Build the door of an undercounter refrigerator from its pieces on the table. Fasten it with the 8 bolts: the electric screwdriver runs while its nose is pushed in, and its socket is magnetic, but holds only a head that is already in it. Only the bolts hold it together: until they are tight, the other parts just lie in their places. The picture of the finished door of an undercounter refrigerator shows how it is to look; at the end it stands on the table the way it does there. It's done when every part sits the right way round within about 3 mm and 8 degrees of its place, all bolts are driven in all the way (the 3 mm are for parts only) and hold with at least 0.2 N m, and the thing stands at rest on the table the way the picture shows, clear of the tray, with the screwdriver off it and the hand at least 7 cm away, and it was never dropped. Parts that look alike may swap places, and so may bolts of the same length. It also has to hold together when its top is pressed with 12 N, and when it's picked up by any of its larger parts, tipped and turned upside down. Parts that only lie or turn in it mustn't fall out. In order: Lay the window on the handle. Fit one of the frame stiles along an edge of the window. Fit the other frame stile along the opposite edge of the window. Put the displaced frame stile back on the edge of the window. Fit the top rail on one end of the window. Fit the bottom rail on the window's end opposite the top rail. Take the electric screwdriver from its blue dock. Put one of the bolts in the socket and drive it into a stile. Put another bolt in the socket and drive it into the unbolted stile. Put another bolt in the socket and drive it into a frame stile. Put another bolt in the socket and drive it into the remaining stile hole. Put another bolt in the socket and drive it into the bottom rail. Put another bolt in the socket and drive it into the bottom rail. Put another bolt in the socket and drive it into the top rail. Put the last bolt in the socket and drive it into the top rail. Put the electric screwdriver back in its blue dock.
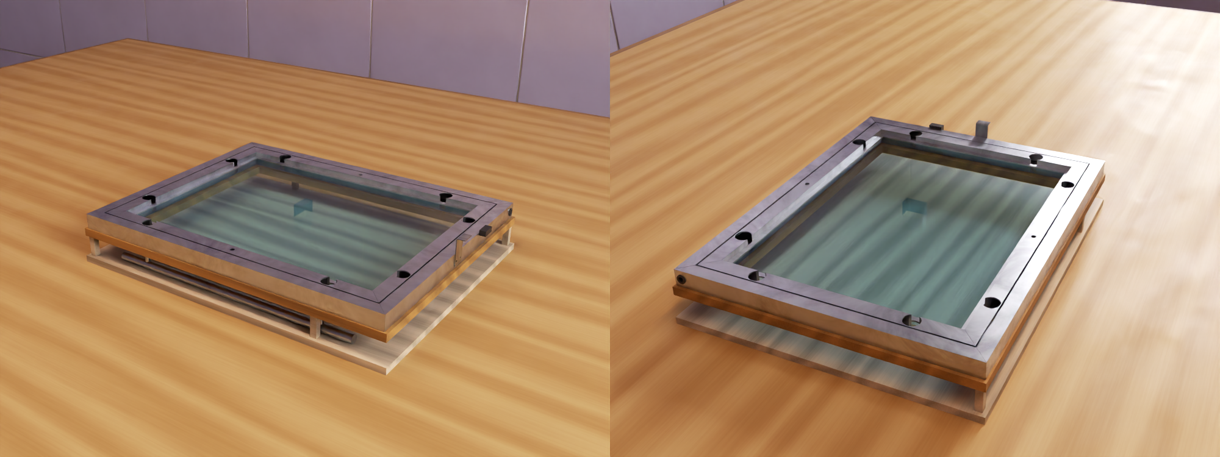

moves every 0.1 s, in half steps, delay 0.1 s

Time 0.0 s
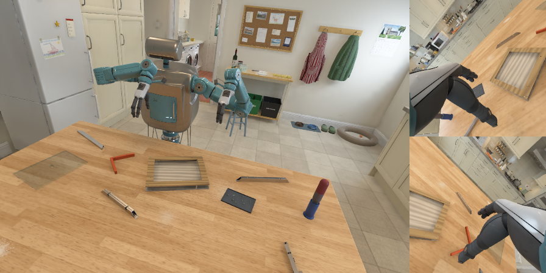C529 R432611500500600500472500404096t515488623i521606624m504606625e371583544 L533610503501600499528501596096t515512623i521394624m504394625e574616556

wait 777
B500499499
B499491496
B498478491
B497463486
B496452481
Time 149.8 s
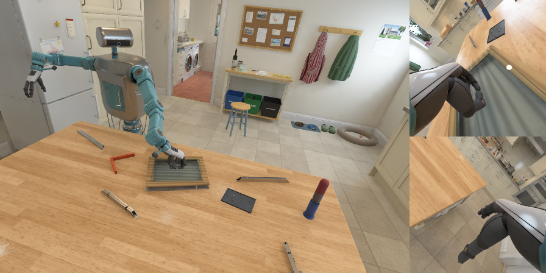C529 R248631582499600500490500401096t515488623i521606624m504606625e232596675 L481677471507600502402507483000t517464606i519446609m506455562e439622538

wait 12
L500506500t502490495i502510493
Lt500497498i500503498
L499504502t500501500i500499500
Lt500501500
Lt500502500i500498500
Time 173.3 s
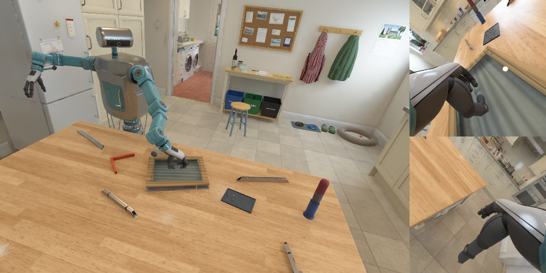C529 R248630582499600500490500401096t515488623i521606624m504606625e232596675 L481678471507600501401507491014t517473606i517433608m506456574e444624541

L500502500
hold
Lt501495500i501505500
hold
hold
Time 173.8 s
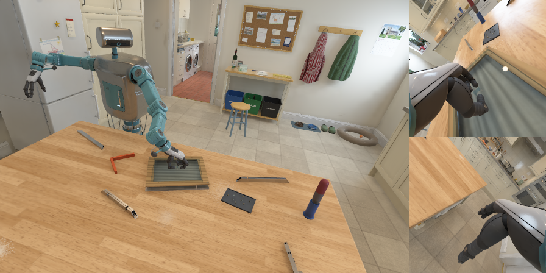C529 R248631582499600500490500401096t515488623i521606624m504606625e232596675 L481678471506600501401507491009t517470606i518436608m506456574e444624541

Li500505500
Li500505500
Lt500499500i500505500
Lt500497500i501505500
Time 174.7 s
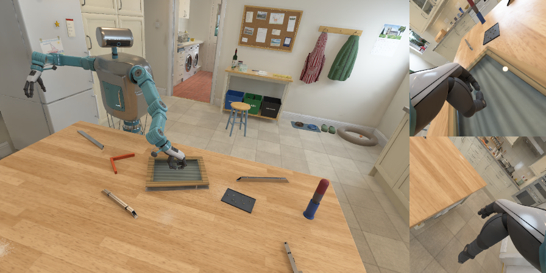C529 R248631582499600500490500401096t515488623i521606624m504606625e232596675 L481678471507600501401507491000t518465606i519445608m506456574e444624541

Lt502486492i503513491
Lm500500497
L501500498500502500500t501485492i500514491m500500497
L500500500m500500497
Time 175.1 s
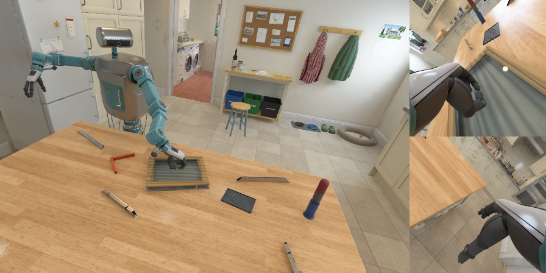C529 R248631582499600500490500401096t515488623i521606624m504606625e232596675 L481678471507600501401507492000t518465606i519446608m506456570e444624541

Lm500500497
Lm500500497
Lm500500497
Lm500500497
Lm500500497
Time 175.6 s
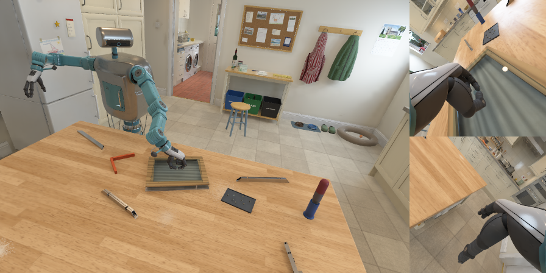C529 R248631582499600500490500401096t515488623i521606624m504606625e232596675 L481678471507600501401507492000t518464606i519446608m506456566e444624542

Lm500500497
Lm500499498
hold
hold
hold
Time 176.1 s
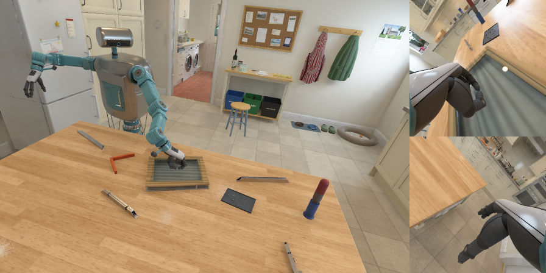C529 R248631582499600500490500401096t515488623i521606624m504606625e232596675 L481678471507600501401507492000t518464606i519446608m506455563e444624542

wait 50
Lt503485492
hold
hold
hold
hold
hold
hold
L500500500
L500498500
L500496500
L500494500
L500490500
L502488501
L500488503500498500500
L499488504500496500500
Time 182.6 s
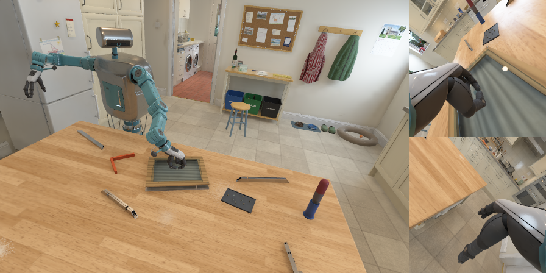C529 R248631581499600500490500401096t515488623i521606624m504606625e232596675 L481678471506600501401507492000t518464607i519446609m506455563e445624542

L499490504500494500500
L499492504500494500500
L499488504500494500500
L499486504
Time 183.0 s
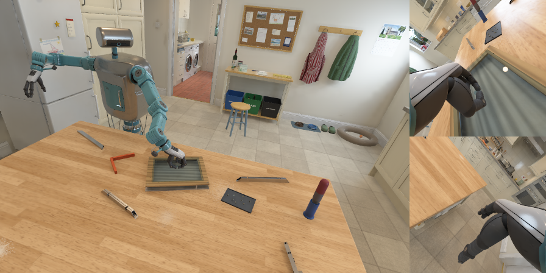C529 R248630581499600500490500401096t515488623i521606624m504606625e232596675 L481677472506600502401506487000t519464607i519446609m506455563e444624541

hold
hold
hold
hold
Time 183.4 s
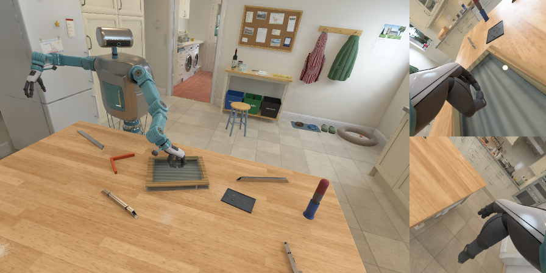C529 R248630581499600500490500401096t515488623i521606624m504606625e232596675 L481676473506600502401506487000t519464607i519446609m506455563e445624542

hold
hold
L499494502
hold
hold
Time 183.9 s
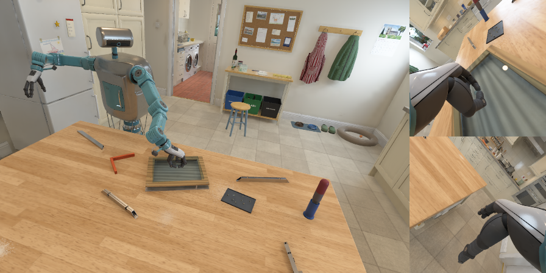C529 R248631581499600500490500401096t515488623i521606624m504606625e232596675 L481676473506600502401506487000t519464607i519446609m506455563e445624542

Lt501485490
hold
hold
hold
hold
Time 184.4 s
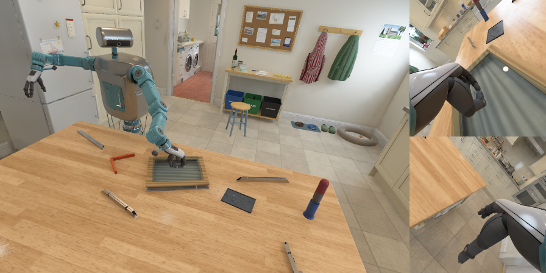C529 R248631581499600500490500401096t515488623i521606624m504606625e232596675 L481676473506600502401506487000t518464607i519446609m506455563e445624542

hold
hold
hold
hold
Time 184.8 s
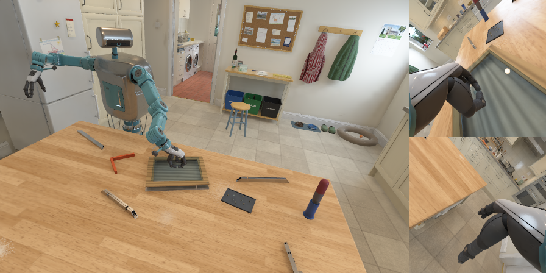C529 R248631581499600500490500401096t515488623i521606624m504606625e232596675 L481676473506600502401506487000t518464607i519446609m506455563e445624542

hold
hold
hold
hold
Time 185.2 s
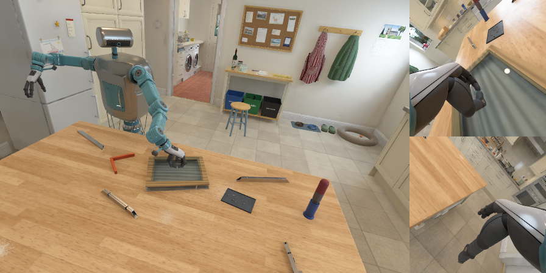C529 R248631581499600500490500401096t515488623i521606624m504606625e232596675 L481676473506600502401507487000t518464607i519446609m506455563e445624542

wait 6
L500494500
L500494500500504500500
L500496500500506500500
L500496500500506500500
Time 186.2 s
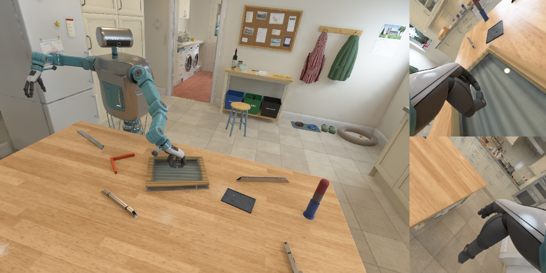C529 R248631581499600500490500401096t515488623i521606624m504606625e232596675 L481677473506600502401507488000t518464607i519446609m506455563e445625542

L500498500
L500500500
L500502500
L500500500
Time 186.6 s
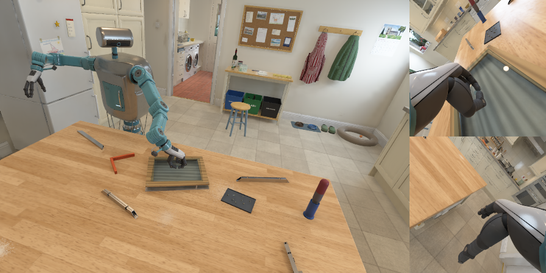C529 R248631581499600500490500401096t515488623i521606624m504606625e232596675 L481678473506600502401507490000t518464607i519446609m506455563e445625542

L500502500
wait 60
L500500500
L499498502
L499494502
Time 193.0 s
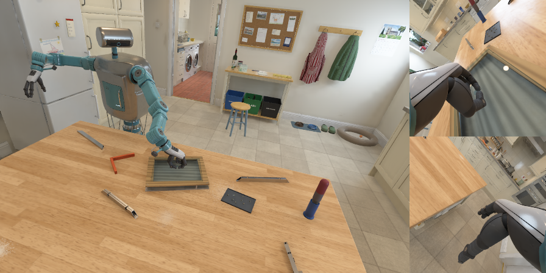C529 R248631582499600500490500401096t515488623i521606624m504606625e232596675 L481678473506600502401507490000t518464607i519446609m506455563e445625542

L499492502
L500492500500496500500
L500492500498494499500
L499492502498494499500
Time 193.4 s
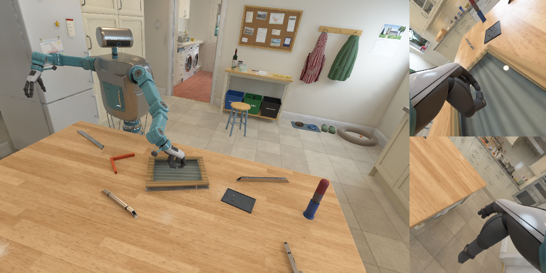C529 R248630581499600500490500401096t515488623i521606624m504606625e232596675 L481678473506600502401506489000t518464607i519446609m506455563e445625542

L499494502499494502500
L497496500
L498500499
L498502499t502486491
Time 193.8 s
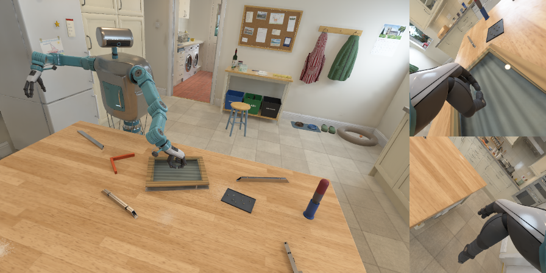C529 R248630581499600500490500401096t515488623i521606624m504606625e232596675 L481678473506600502401506486000t518464607i519446609m506455563e444624541

hold
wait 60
L500500500
L500498500
L500494500
